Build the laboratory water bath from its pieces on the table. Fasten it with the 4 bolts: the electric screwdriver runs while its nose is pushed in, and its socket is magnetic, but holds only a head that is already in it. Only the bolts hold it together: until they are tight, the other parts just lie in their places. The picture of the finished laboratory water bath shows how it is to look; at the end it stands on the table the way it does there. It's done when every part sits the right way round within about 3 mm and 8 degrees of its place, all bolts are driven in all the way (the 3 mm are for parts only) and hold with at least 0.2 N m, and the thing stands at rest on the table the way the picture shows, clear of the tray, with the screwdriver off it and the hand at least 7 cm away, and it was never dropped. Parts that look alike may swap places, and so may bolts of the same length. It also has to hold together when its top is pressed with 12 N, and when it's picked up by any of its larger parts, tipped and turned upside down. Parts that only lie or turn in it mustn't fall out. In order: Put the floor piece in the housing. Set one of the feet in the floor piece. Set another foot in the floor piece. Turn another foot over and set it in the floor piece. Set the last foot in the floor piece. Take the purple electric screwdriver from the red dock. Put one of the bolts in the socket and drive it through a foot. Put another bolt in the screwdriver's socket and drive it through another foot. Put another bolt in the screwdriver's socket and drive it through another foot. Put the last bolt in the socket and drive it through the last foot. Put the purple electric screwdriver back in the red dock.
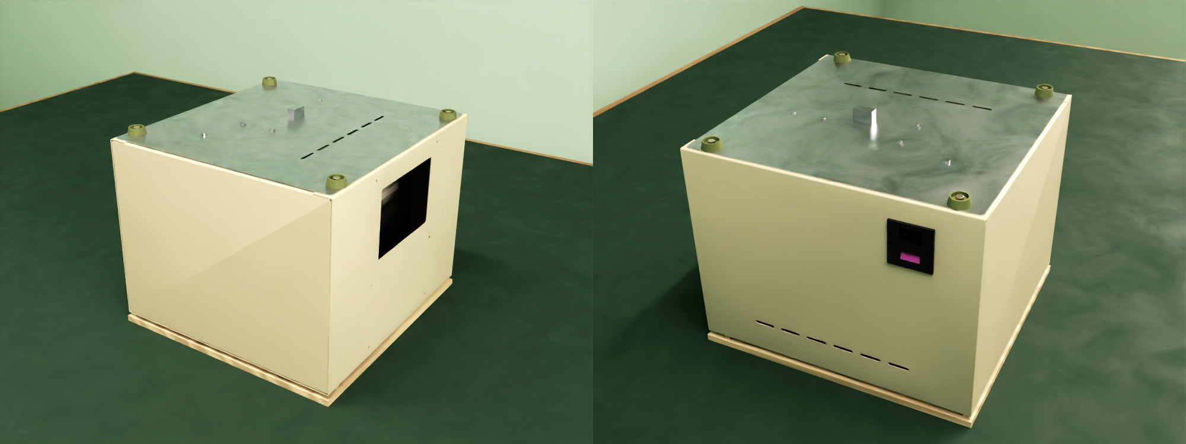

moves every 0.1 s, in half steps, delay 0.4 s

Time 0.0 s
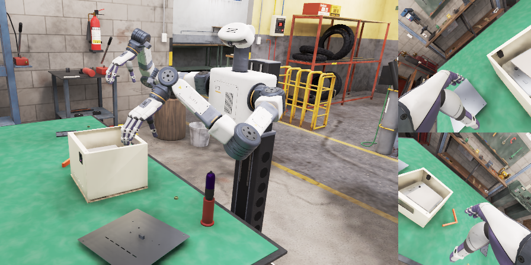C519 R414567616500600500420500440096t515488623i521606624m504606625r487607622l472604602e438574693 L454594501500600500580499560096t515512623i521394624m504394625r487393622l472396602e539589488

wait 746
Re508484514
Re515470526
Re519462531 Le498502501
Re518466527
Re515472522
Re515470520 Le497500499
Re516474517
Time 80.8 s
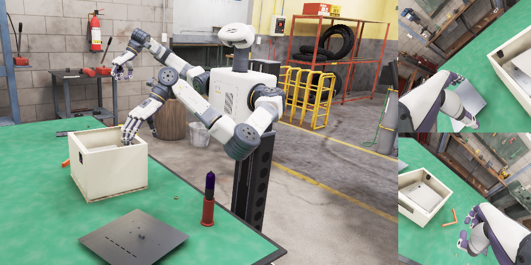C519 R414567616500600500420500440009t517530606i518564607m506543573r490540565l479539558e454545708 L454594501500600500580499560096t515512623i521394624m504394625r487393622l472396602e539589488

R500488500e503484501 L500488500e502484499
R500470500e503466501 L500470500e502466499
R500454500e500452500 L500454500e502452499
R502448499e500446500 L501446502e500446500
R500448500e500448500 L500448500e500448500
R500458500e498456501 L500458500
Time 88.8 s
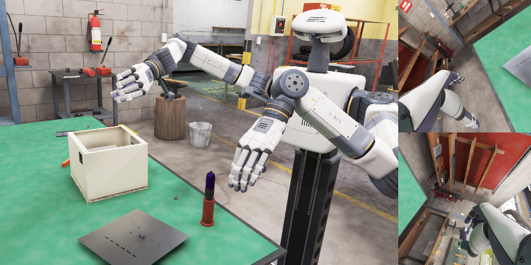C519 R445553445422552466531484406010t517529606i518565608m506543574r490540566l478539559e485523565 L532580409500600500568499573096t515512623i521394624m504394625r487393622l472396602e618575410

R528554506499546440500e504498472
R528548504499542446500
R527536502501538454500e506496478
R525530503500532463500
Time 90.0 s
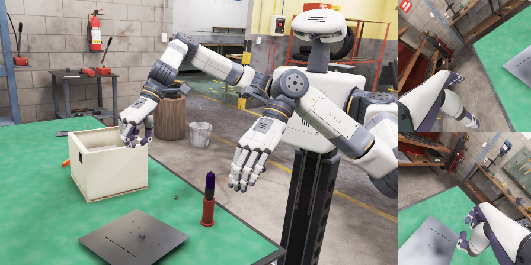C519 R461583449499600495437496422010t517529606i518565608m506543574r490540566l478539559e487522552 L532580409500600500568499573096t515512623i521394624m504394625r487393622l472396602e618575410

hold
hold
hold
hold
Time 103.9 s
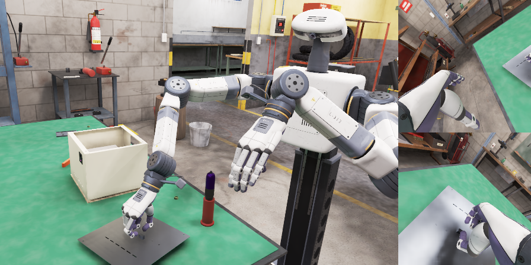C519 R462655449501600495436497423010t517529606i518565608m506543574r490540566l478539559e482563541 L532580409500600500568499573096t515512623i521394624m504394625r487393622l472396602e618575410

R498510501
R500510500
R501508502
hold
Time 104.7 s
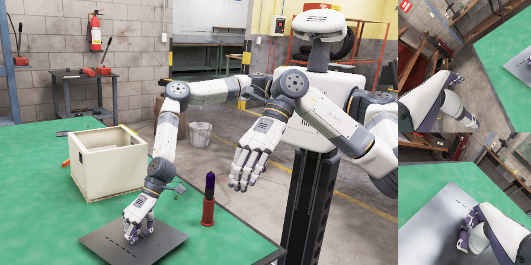C519 R462659450501600495436497423009t517530606i518565608m506543574r490540566l478539559e482566540 L532580409500600500568500573096t515512623i521394624m504394625r487393622l472396602e618575410

hold
Rt500499501
hold
Rt501499501
Ri500499501
Rt501499502
hold
hold
Rt500499501
hold
hold
Rt500498501
Ri500500499
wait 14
Rt501498501
hold
hold
hold
hold
hold
hold
Rt500498501
hold
hold
hold
hold
Rt500498502
Rt500503501i500496500
Rt500504501
Rt500504500i500496500
Rt500503500i500495500
Rt500502500
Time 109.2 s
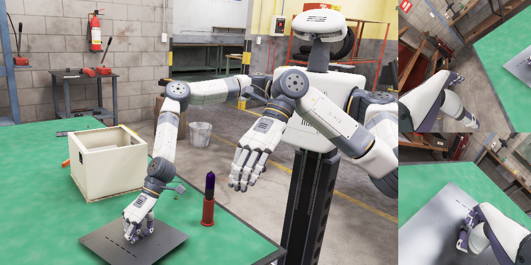C519 R462659450501600495436497423009t517529606i518564607m506543574r490540566l478539559e483566540 L532580409500600500568500573096t515512623i521394624m504394625r487393622l472396602e618575410

Rt500498500i500495500
Rt500497500i500495500
hold
Ri500496500
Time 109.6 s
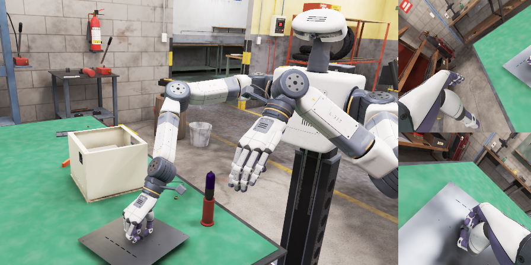C519 R462659450501600495436497423003t517533606i518559608m506543574r490540566l478539559e483566540 L532580409500600500568500573096t515512623i521394624m504394625r487393622l472396602e618575410

Rt501506499i501496498m500500499r500500499
Rt502515493i503489492m500500497r500500497l501500498
Rt503523488i504483486
Rt503522487i505481485m500500497r500500497l501500497
Rt503523486i505479484m500500497r500500497
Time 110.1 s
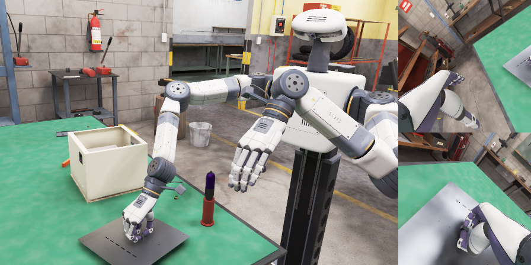C519 R462659450501600495436497423002t517531606i519553608m506543574r490540566l478539559e483566540 L532580409500600500568499573096t515512623i521394624m504394625r487393622l472396602e618575410

Rt503523485m500500497r500500497l501500498
Ri505479483m500500497r500500497l500500498
Rm500500497r500500497l500500498
Ri505478482m500500497l500500498
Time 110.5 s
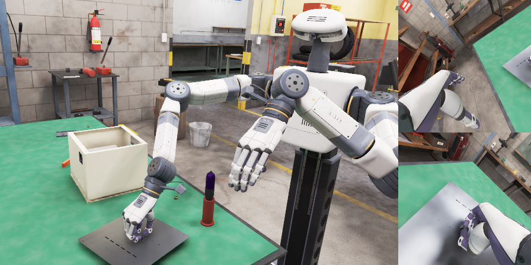C519 R462659450501600495436497423000t518535606i519553608m506543571r490540563l479539557e482566540 L532580409500600500568500573096t515512623i521394624m504394625r487393622l472396602e618575410

Rm500500497r500501498l500501498
Rm500500497r500501498l500501498
Rm500501498
Rr500501499l500501499
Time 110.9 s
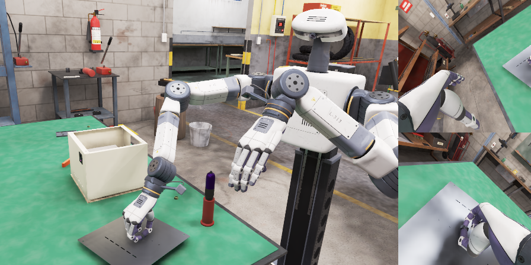C519 R462659450501600495436497423000t518535606i519553608m507543567r490540559l479539554e482566540 L532580409500600500568500573096t515512623i521394624m504394625r487393622l472396602e618575410

Rm500501499l500501499
R500502500m500501499r499501499
R500498500r499501499
R500490500r499501499
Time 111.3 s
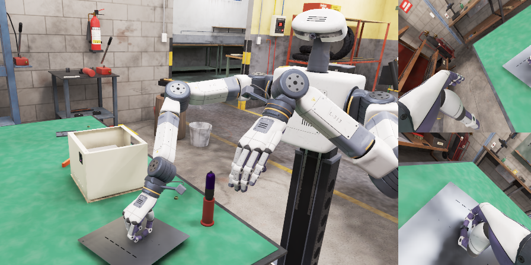C519 R462659450501600495436497423000t518535606i519553608m507545563r490541557l478541551e482566540 L532580409500600500568500573096t515512623i521394624m504394625r487393622l472396602e618575410

R500482500r500502499
R498474501
R497468499e497476503
R499462498
R501462497
R499466498
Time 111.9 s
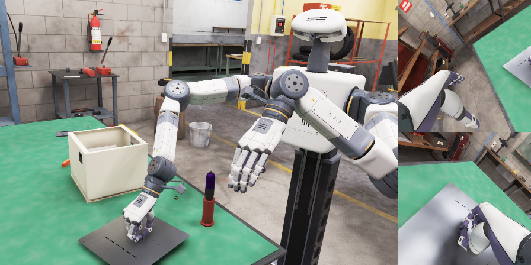C519 R462658450501600496436497423000t517535607i519553609m507545562r490543556l478541551e482565541 L532580408500600501568499573096t515512623i521394624m504394625r487393622l472396602e618575410

R500476500
R501484502
hold
hold
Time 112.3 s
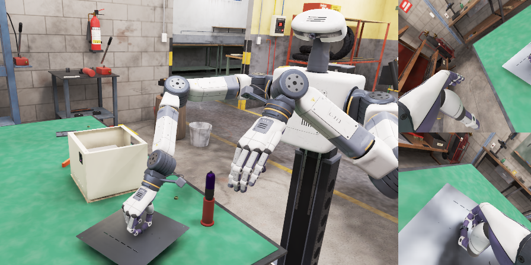C519 R462651450501600495436497423000t517535607i519553609m507545562r490543556l478541551e481560542 L532580409500600500568499573096t515512623i521394624m504394625r487393622l472396602e618575410

hold
hold
Ri505478480
hold
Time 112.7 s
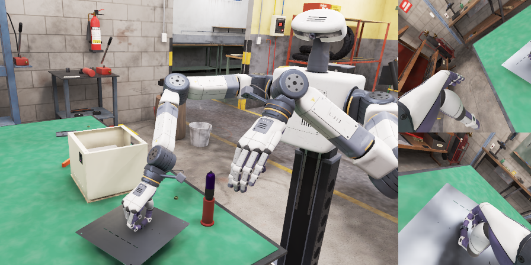C519 R462649450501600495436497423000t517535607i519553609m507545562r490543556l478541551e481559543 L532580409500600500568499573096t515512623i521394624m504394625r487393622l472396602e618575410

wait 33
R502488499
R503470501
R503444501e498464510
R501420502
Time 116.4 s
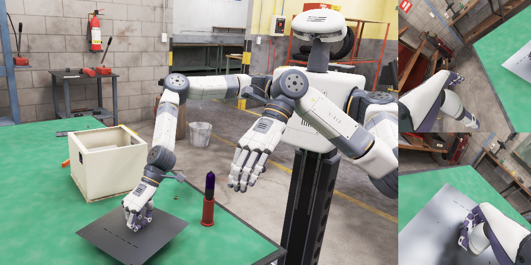C519 R462649450501600495436497423000t517535607i519553609m507545562r490543556l478541551e481560543 L532580409500600500568499573096t515512623i521394624m504394625r487393622l472396602e618575410

R502400499
R503394503e500440522
R503392503
R504390505e505440524
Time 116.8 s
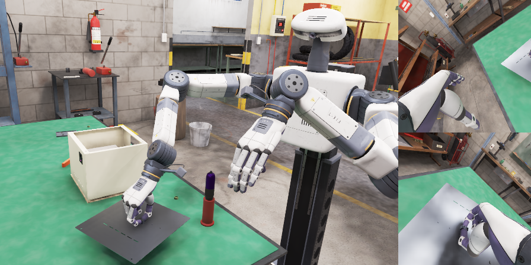C519 R462640450501600495436497423000t517535607i519553609m507545562r490543556l478541551e481554545 L532580409500600501568499573096t515512623i521394624m504394625r487393622l472396602e618574410

R503390503
R501390502
R500402500e506456515
R499426498
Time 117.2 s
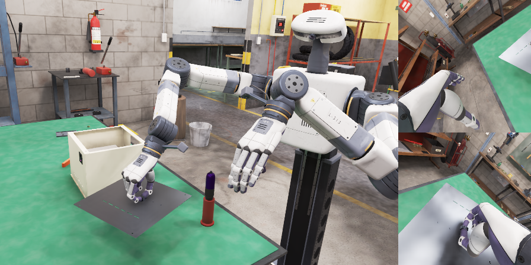C519 R462620450501600495436497423000t517535607i519553609m507545562r490543556l478541551e481542550 L532580408500600501568499573096t515512623i521394624m504394625r487393622l472396602e618575410

R502456499
R502480499t504522485
hold
R500496500
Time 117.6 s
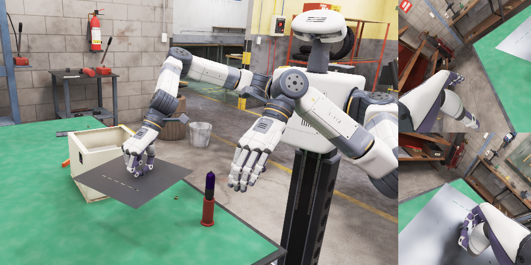C519 R462602450501600495436497423000t517535607i519553609m507545562r490543556l478541551e482534553 L532579409500600500568499573096t515512623i521394624m504394625r487393622l472396602e618575410

hold
hold
B500499501
B499496503
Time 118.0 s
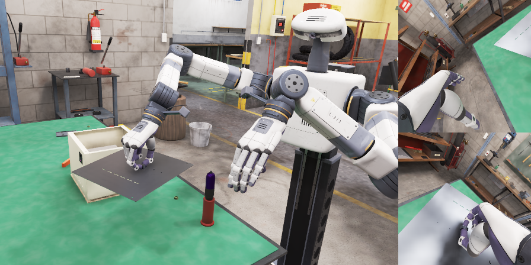C519 R462600450501600495436497423000t517535607i519553609m507545562r490543556l478541551e482533553 L532580409500600500568499573096t515512623i521394624m504394625r487393622l472396602e618575410

B498490508
B497484513
B496477517
B495471521
B492466526
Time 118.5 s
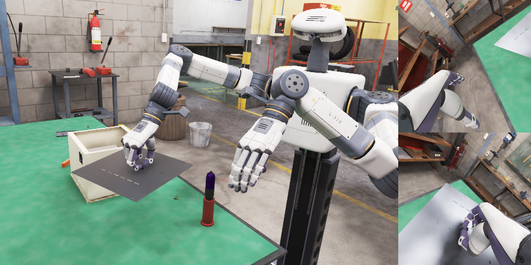C519 R463600450501600495437497423000t517535607i519553609m507545562r490543556l478541551e482533553 L532580409500600501568499573096t515512623i521394624m504394625r487393622l472396602e618575411

B490461531
B490456534
B487451537
B483447540
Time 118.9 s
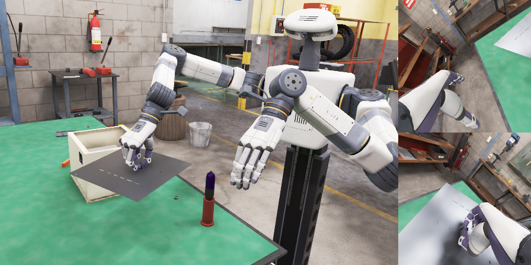C519 R461600450501600496441497419000t517535607i519553609m507545562r490543556l478541551e476533554 L533580413500600501564499577096t515512623i521394624m504394625r487393622l472396602e619575418

B481443544
B478441546
B474439548
B471437549
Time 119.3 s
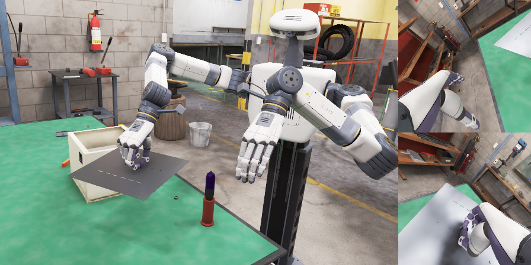C519 R460600452502600496452497413000t517535607i519553609m507545562r490543556l478541551e461533557 L536580423500600501554499584096t515512623i521394624m504394625r487393622l472396602e621575441

B469436550
B465435552
B462437552
B460439552
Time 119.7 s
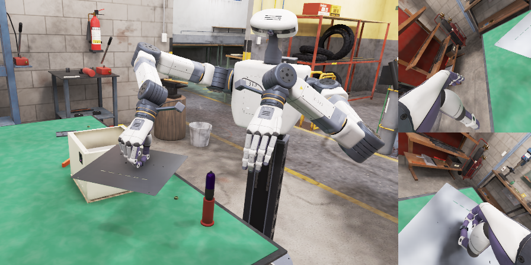C519 R461600456502600496463497407000t517535607i519553609m507545562r490543556l478541551e451533559 L540580437500600501543499590096t515512623i521394624m504394625r487393622l472396602e622575462

B458441551
B457444550
B456447549
Ri505478479 B455450548
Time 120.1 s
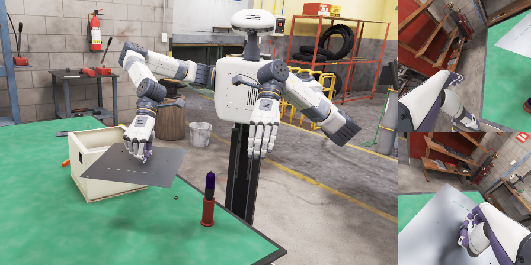C519 R465600466503600496479497402000t517535607i519553609m507545562r490543556l478541551e435533566 L546580461500600500527500596096t515512623i521394624m504394625r487393622l472396602e621575503

B456454545
B458459543
B460465539
B462468537
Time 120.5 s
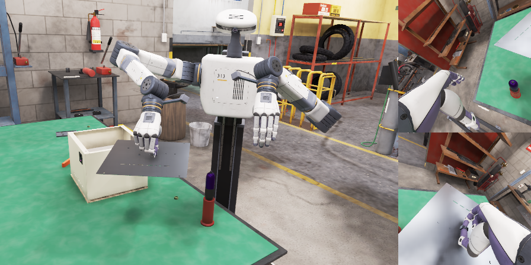C519 R470600478504600497494497400000t517535607i519553609m507545562r490543556l478541551e426533572 L551580485500600501512500599096t515512623i521394624m504394625r487393622l472396602e620575537

B466472533
B470477528
B474482524
B478485520
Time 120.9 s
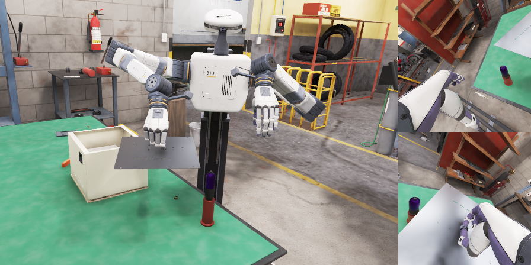C519 R476599489504600497506497400000t517535607i519553609m507545562r490543556l478541551e420533578 L555580506500600500500500600096t515512623i521394624m504394625r487393622l472396602e617575566

B483489516
B488492511
B493495506
hold
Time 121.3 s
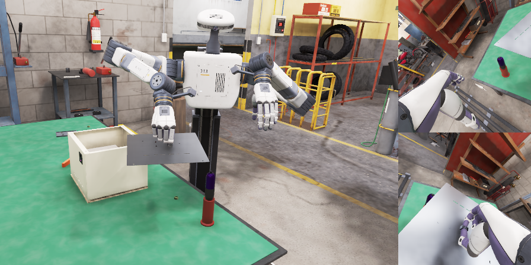C519 R480599498504600497514497401000t517535607i519553609m507545562r490543556l478541551e418533582 L558580521500600500493500600096t515512623i521394624m504394625r487393622l472396602e615575585

hold
hold
hold
hold
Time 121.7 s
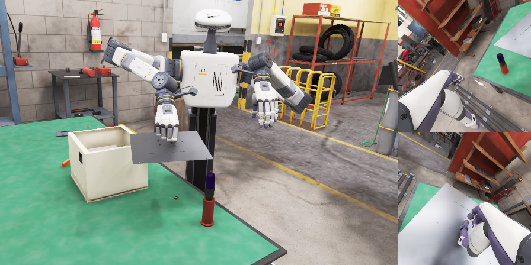C519 R482599500504600497516497401000t517535607i519553609m507545562r490543556l478541551e418533583 L559580525500600500490500600096t515512623i521394624m504394625r487393622l472396602e615575590

hold
hold
hold
hold
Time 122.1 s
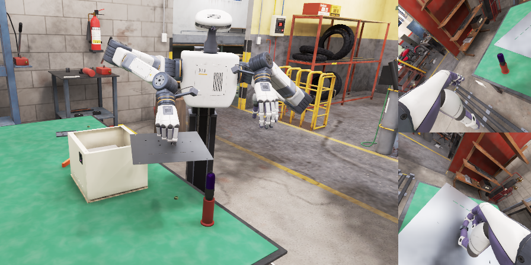C519 R482600500504600498516497401000t517535607i519553609m507545562r490543556l478541551e418533583 L559580525500600501490499600096t515512623i521394624m504394625r487393622l472396602e615575590

hold
hold
hold
hold
hold
